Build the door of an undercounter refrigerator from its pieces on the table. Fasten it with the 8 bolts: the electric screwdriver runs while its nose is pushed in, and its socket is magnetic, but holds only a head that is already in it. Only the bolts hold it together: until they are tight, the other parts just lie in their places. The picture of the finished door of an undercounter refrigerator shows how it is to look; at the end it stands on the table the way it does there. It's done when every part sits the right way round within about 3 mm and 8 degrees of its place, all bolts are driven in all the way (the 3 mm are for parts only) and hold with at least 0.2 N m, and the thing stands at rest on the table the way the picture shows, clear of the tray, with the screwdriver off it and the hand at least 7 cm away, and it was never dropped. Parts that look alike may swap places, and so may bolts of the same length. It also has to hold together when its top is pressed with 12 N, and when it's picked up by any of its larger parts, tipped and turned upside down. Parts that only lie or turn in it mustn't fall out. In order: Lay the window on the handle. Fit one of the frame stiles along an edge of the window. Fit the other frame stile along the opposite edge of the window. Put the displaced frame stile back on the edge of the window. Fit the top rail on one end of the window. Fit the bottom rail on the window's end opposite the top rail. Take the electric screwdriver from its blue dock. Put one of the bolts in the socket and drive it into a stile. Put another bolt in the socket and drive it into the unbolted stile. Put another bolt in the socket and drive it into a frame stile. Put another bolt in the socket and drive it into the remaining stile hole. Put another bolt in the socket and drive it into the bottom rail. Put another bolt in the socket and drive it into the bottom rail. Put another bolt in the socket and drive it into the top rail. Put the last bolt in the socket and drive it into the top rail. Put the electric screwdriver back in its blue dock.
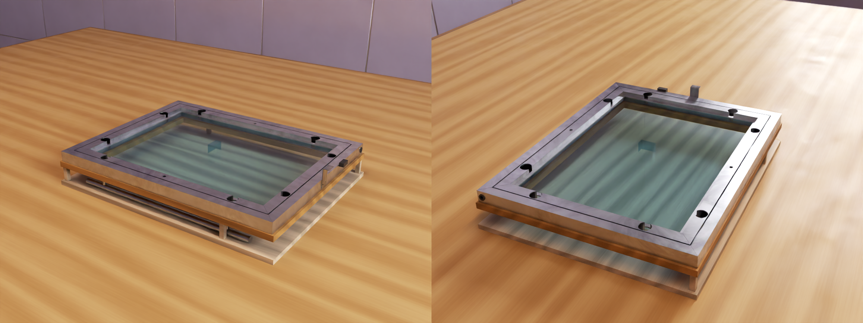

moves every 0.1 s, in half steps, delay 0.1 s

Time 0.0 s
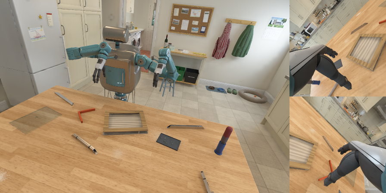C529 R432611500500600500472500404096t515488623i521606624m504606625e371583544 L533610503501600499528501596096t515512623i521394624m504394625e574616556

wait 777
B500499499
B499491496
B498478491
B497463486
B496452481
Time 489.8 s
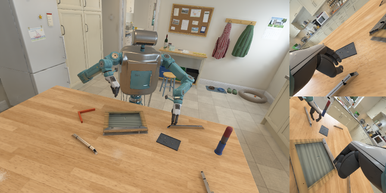C529 R462630477500600499562499422000t521544580i517548624m506544574e395622529 L573669464495599488505512599008t517461620i523437624m506437623e613622557

L602506519509490496500i501495502
R500500500 L601508517511490496500
L599508515511490496500m500498501
L591508515509492496500t500502500
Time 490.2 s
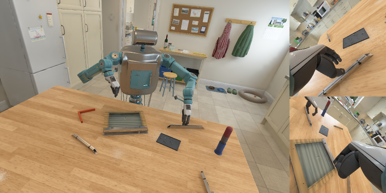C529 R462630477500600499562499422000t521544580i517548624m506544574e395622529 L595671468498600495498505600027t515474624i524432626m507432625e619619563

L581508515507492495500
L563506511505494497500
L542504507502496498500
L523502505
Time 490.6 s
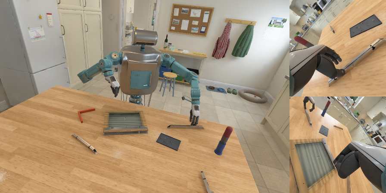C529 R462630477500600499562499422000t521544580i517548624m506544574e395621529 L609672471501600499494501600028t515474624i524432626m507432625e621618565

hold
hold
hold
hold
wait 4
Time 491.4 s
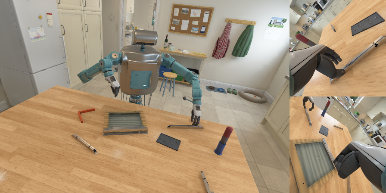C529 R462630477500600499562499422000t521544580i517548624m506544574e395621529 L610672471501600499494501600028t515474624i524432626m507432625e622618566

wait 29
L500504500
L498508500
L498518498502500500500
L498526498e495504493
L498532500
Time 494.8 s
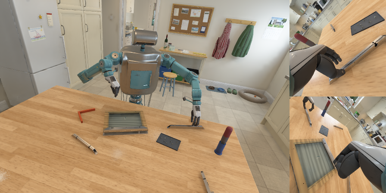C529 R462630477500600499562499422000t521544580i517548624m506544574e395622529 L609675471501600499494501600028t515474624i524432626m507432625e621619565

L498530500
L498526500
L500518500
L500512500
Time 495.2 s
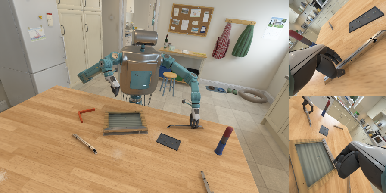C529 R462630477500600499562499422000t521544580i517548624m506544574e395622529 L609681471501600500494500600028t515474624i524432626m507432625e620621565

L500508500
hold
hold
Lt500499500i500502500m500501500
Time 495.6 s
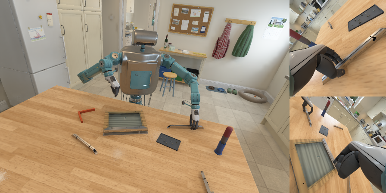C529 R462630477500600499562499422000t521544580i517548624m506544574e395622529 L609682471501600499494501600028t515474624i524432626m507432625e620621565

Lt500495500i500506500m500505500
Lm500505500
Lt500495500i500506500m500505500
Lt500496500i500506500m500505500
Lt500496500i500506500m500505500
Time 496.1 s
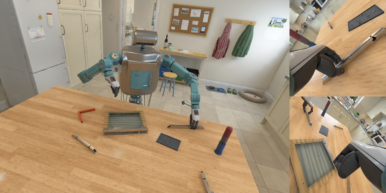C529 R462630477500600499562499422000t521544580i517548624m506544574e395622529 L609682471501600499494501600017t515469624i524439626m507437625e620621565

Lt500496500i500506500m500505500
Lt500501500i500501499m500506500
Lm500503500
Lt500493498i499506498m500503498
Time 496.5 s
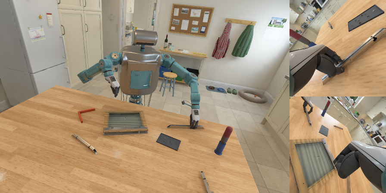C529 R462630477500600499562499422000t521544580i517548624m506544574e395622529 L609682471501600499494501600012t515469625i524442625m507443626e620621565

Lt501483495i498509498m499504497
Lt502477492i498512496m499508495
hold
Lt502480493i497511496
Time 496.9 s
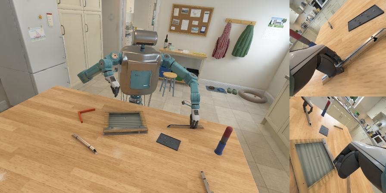C529 R462630477500600499562499422000t521544580i517548624m506544574e395622529 L609682471501600500494501600009t515467624i525444626m506443625e620621565

hold
Li497511496
hold
L500498500
L498496500
L498488500
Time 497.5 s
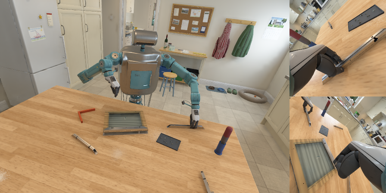C529 R462630477500600499562499422000t521544580i517548624m506544574e395622529 L609682471501600500494501600008t515467624i524444626m506443625e620621565

L500478500
L500472500t503480493
L500468500m499507497
L500472500
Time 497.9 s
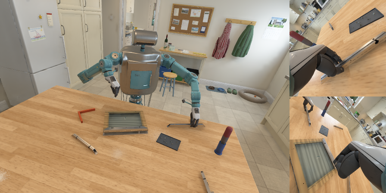C529 R462630477500600499562499422000t521544580i517548624m506544574e395622529 L609676471501600499494501600008t515467624i524444626m506443625e621619565

L500480500
L500490500
L500494500i497512496
L500498500i497512495
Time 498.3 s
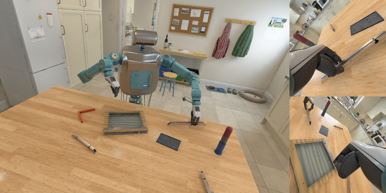C529 R462630477500600499562499422000t521544580i517548624m506544574e395622529 L609674471501600500494501600009t515467624i524444626m506443625e621618565

hold
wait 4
Lm500507497
hold
hold
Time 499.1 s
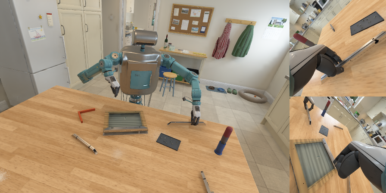C529 R462630477500600499562499422000t521544580i517548624m506544574e395622529 L609674471501600499494501600008t515467624i524444626m506443625e621618565

hold
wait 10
Li497513495
hold
hold
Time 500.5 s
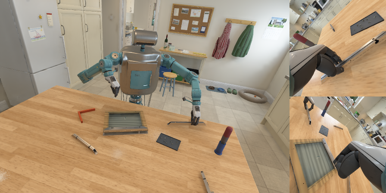C529 R462630477500600499562499422000t521544580i517548624m506544574e395622529 L609674471501600499494501600009t515467624i523444626m506443625e621618565

Li498513495
hold
hold
hold
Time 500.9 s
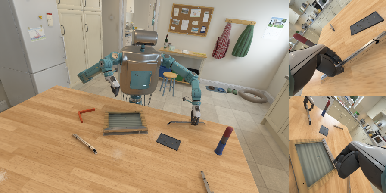C529 R462630477500600499562499422000t521544580i517548624m506544574e395622529 L609674471501600499494501600008t515467624i524444626m506443625e621618565

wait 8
Lt504480493m500506497
hold
hold
hold
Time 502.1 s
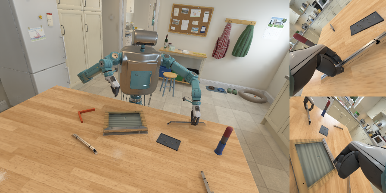C529 R462630477500600499562499422000t521544580i517548624m506544574e395622529 L609674471501600499494501600009t515467624i524444626m507442625e621618565

hold
Li497513494
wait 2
Lm499506498
hold
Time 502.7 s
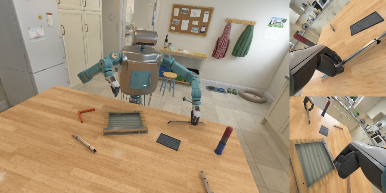C529 R462630477500600499562499422000t521544580i517548624m506544574e395622529 L609674471501600499494501600008t515467624i524444625m507442625e621618565

hold
hold
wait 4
Rt500500502i500502501 Lt505480493
Rt500500513i498515504
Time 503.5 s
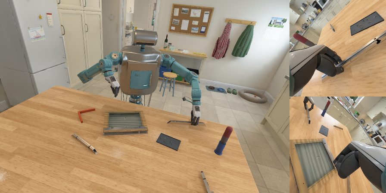C529 R462630477500600499562499422000t521544580i517548625m506544574e395622529 L609674471501600499494501600009t515467624i524444625m506442625e621618565

Rt497486535i497534504
Rt495458542i498545501
Rt495447529i500542496
Rt497456510i501528495
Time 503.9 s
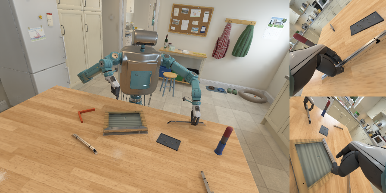C529 R462630477500600499562499422052t516503625i515596626m506544574e395622529 L609674471501600499494501600009t515467624i524444625m506442625e621618565

Rt499478499 Li496514494
Rt500492499
Rt500497499
hold
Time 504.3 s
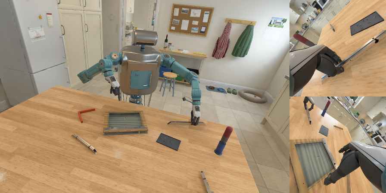C529 R462630477500600499562499422071t515488623i515606624m506544574e395622529 L609674471501600499494501600009t515467624i523444625m506443625e621618565

hold
hold
Lt504480493
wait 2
Rt500506502i500497501 L500498500
R504500501500496502500t500511502i500492502 L498490500
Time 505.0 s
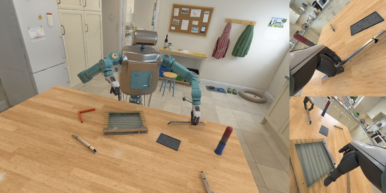C529 R462630477500600499563499422068t515491624i515604624m506544574e395622529 L609673471501600500494500600009t515467624i523444625m506443625e621618565

R508500502497490505500t500514501i500489501 L494480501500498502500
R513502505494484507500i500488500 L478472506501496504500
R521502506492480511500i500489494 L463468511504492509500
R527502508491474514500i500488487 L444466515505488513500
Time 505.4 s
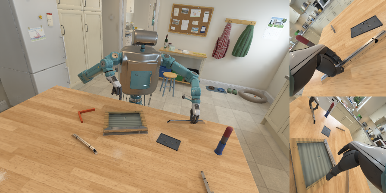C529 R464631478495600495570500429048t516504626i516590624m506544574e397622527 L604668472497600500490499600009t515467624i523444625m506443625e622617565

R529502508488470516500t500500497i501488483 L428468520506486518500e501490496
R529502510489468514500t500504494i501490488 L417472524508486520500
R530502512489468514500t500510487i500497494 L413474525508484522500
R530502510488468516500t500511484i500497499 L413476525508484522500
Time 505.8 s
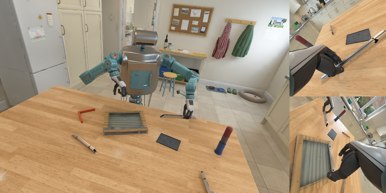C529 R470631480486598485584504446036t516509620i516576608m506544574e401622523 L587662477483599504480493598008t515467624i523444625m506443625e622616564

R530502510487470516500t500510487 L415474523508484522500
R529502510487470516500t499501501i500496499 L415474525508484522500
R529500510488468516500t500501504i501494498m500500498 L413474525508484522500
R529500510488468516500t500502498i500500499m500500501 L415474525508484520500e484500480
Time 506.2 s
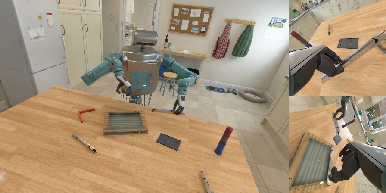C529 R476631481479594472594510466028t515516612i517573607m506544574e406621519 L568656482467594505470484594008t515467624i523444625m506443625e619617561

R529500510488470516500i500502500m500500501 L415476525508484520500
R526502512487470516500m500500501 L413476525508484522500
R524502511487470516500i500501501 L411478524508484522500
R522502511488470516500 L413478525508484522500
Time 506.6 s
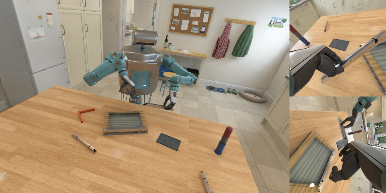C529 R482631483476588458597520486025t516519607i517574607m506544574e410620516 L549651487453588505462474589008t515467624i523444625m506443625e614619556

R522500511488470516500 L415476525508484522500t503480494
R524500511486470518500 L415476525508484520500
R522500511486470518500 L415476523506484520500e463506472
R522500511486470518500 L424476521506486520500t504480493
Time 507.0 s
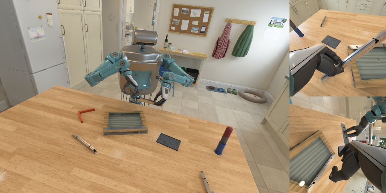C529 R486631485476580444595532505025t516519607i517574608m506544574e414619513 L530645492439580503456464582008t514467625i523444625m506443625e606621551

R520500510487470516500 L437480519505488515500
R522500511488470516500 L454488515504492511500
R520500510488470518500 L472492508503494507500
R522500511486470518500 L489496504
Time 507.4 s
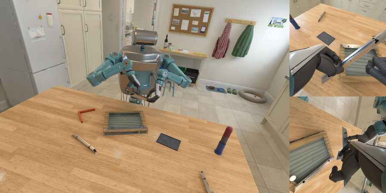C529 R492631487481570431585546524025t516519607i517574608m506544574e418617511 L519642495432574501454457578008t515467625i523444625m506443625e601623547

R522500511486470518500
R518498510486472518500 L500500500500500502500
R516500510488472518500
R516502510488472518500
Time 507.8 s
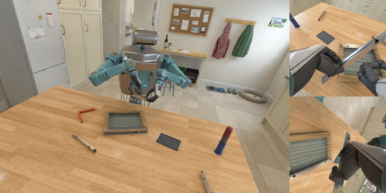C529 R495630488487561422574558534025t516519607i517574608m506544574e422615509 L519642495432573501454457578008t515467625i523444625m506443625e601623547

R514502509488470520500
R514502511488472520500
R512502511488472520500
R512502509486472519500
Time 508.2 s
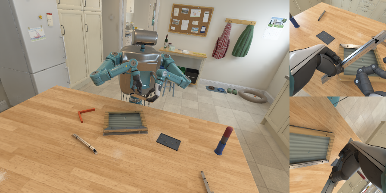C529 R498631490496552415556571542025t516519607i517574608m506544574e426613508 L519642495432573501454457578008t515467625i523444625m506443625e601623547

R512502509486472519500
R512502509488472520500e510478492
R511502508488472520500e506466491
R511502508488472520500
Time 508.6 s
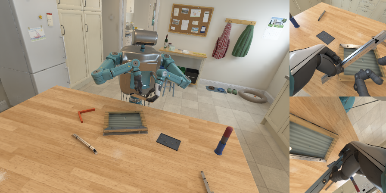C529 R501631492508544410536583543025t516519607i517574608m506544574e428608506 L519642495432573501454457578008t515467625i523444625m506443625e601623547

R511502508488472520500
R512502509488472520500
R511502508487474522500 Li498514495
R509502506487474522500 Lt503481493
